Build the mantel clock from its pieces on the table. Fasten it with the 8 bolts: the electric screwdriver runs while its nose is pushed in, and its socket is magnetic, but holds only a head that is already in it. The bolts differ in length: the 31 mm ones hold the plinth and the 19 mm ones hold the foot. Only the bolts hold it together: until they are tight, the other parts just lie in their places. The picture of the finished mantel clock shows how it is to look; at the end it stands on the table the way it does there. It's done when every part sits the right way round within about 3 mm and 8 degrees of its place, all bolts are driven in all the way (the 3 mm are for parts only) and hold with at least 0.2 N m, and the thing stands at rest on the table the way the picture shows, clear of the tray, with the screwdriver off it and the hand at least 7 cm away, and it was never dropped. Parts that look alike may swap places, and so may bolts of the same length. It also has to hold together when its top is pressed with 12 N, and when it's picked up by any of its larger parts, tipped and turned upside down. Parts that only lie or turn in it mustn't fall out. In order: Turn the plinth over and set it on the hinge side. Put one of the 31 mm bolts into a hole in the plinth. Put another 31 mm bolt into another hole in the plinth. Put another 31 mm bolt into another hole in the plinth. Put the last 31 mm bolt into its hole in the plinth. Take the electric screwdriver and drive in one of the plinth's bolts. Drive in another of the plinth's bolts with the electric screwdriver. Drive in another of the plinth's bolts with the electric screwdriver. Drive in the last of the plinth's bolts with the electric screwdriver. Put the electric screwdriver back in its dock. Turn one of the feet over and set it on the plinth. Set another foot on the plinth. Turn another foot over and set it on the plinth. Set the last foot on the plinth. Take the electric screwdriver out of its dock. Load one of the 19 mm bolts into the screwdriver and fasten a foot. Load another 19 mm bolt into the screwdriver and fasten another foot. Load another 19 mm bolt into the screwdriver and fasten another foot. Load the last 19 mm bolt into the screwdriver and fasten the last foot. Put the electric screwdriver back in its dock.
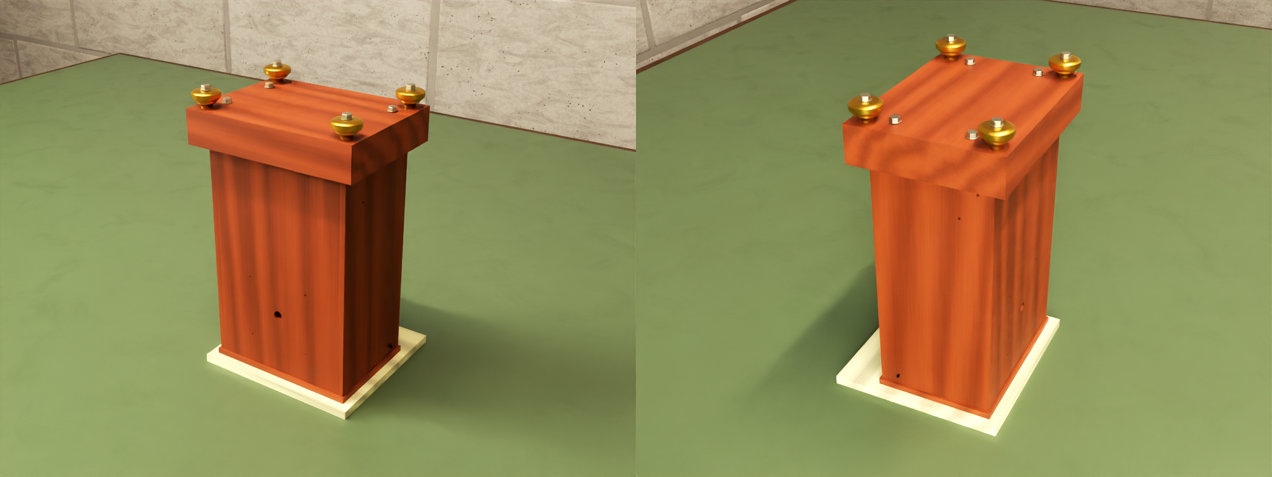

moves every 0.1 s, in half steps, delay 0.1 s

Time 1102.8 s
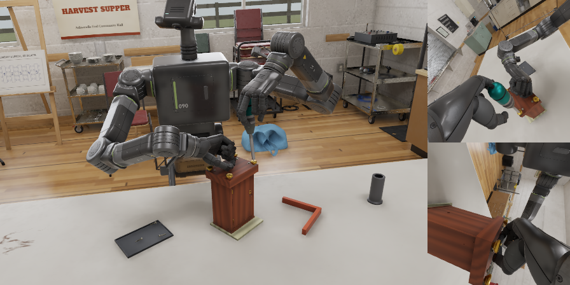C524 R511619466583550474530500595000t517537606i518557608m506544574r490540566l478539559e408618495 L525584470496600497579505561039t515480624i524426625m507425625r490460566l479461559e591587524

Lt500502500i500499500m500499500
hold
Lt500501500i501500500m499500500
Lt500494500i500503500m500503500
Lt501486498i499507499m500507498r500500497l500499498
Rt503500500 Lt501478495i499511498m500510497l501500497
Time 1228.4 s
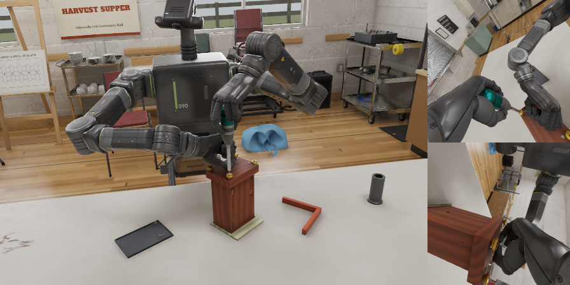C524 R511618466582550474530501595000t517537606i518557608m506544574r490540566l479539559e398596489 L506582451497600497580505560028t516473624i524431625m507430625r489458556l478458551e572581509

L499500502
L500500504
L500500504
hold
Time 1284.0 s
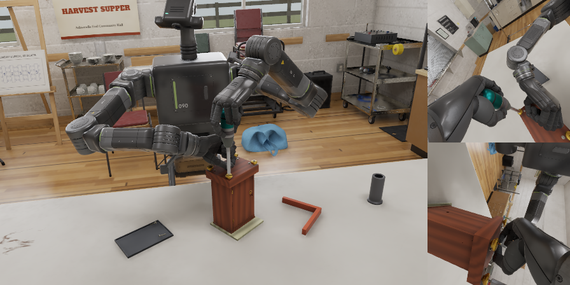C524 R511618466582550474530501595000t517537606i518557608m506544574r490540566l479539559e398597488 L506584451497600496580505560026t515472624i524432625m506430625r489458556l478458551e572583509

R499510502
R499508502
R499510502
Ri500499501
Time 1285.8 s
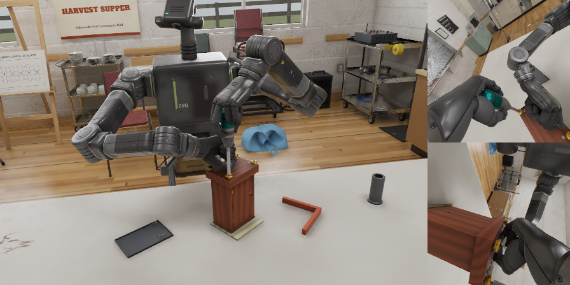C524 R512619466583550474530500595000t517539605i519556607m507544567r490541560l479540555e401605490 L506584451497600496580505560030t515475624i524430626m506429625r489458556l478458551e572583509

hold
Lt500503500i500497500m500497500
hold
Lt500504500i500499500m500499500r500501502l500501501
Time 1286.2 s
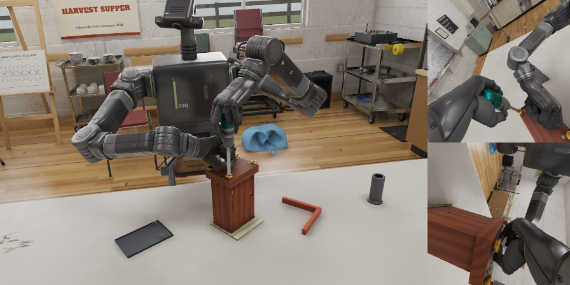C524 R512619466583550474530500595000t517539605i519556607m507544567r490541560l478540554e401605490 L506584451497600496580505560034t515476624i524428626m506426625r489458556l478458551e572583509

Lt500502500m500501500l500501503
Lt500503500i500499500m500501500r500502506
L498498504m500499500r500501504l501501505
L498498504502498501500m500499500
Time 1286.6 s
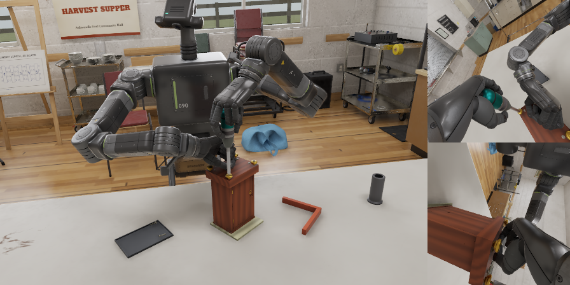C524 R512619466583550474530500595000t517539605i519556607m507544567r490541560l478540554e401605490 L506584451497600496580505560039t515480624i524426626m506426625r490460561l478460555e572583509

Lr500500502l500500503
Ll500500502
L499498502r500500502
Lr500500502
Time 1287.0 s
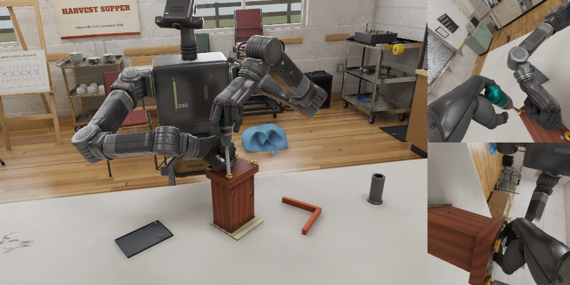C524 R512619466583550474530500595000t517539605i519556607m507544567r490541560l478540554e401605490 L506584451496600497579505561040t515481624i524426626m506425625r490460563l478460558e572583509

Lr500500502l501500501
Lr500500502
hold
Ll500501501
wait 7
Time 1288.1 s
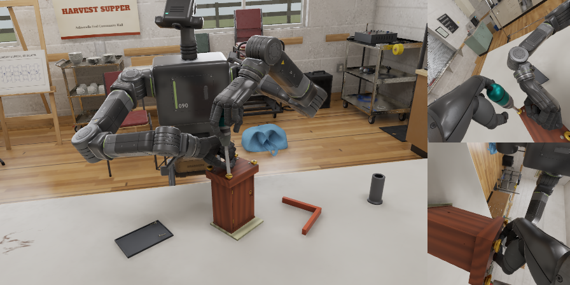C524 R512619466583550474530500595000t517539605i519556607m507544567r490541560l478540554e401605490 L506584451496600497579505561040t515481624i524426626m506425625r490460566l479461560e572583509

L496498507496500498500
L493496514491500495500
L493496514490500497500
L495498509
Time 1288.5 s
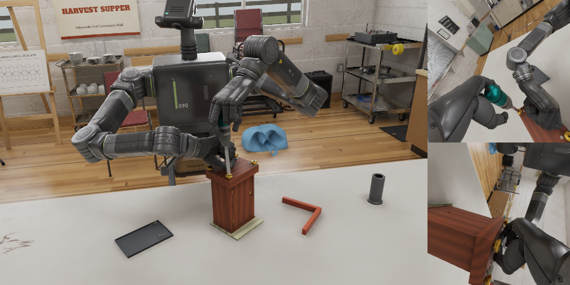C524 R512619466583550474530500595000t517539605i519556607m507544567r490541560l478540554e401605490 L506584453498600493579506561040t515481624i524426626m506425625r490460566l479461560e573583509

L499500502498500499500
hold
hold
hold
hold
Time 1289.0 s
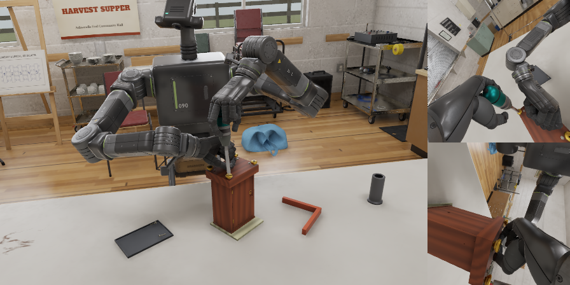C524 R512619466583550474530500595000t517539605i519556607m507544567r490541560l478540554e401605490 L505584453499600492579506561040t515481624i524426626m506425625r490460566l479461560e574584510

hold
hold
hold
hold
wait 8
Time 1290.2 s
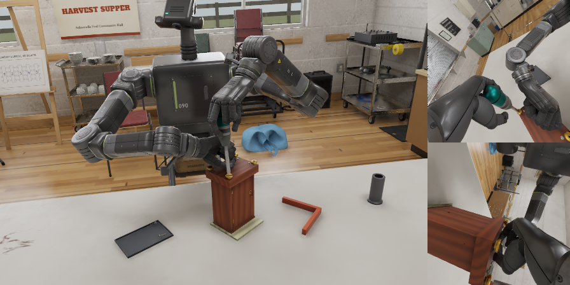C524 R512619466583550474530500595000t517539605i519556607m507544567r490541560l478540554e401605490 L505584453499600492579506561040t515481624i524426626m506425625r490460566l479461560e574584510

hold
hold
hold
hold
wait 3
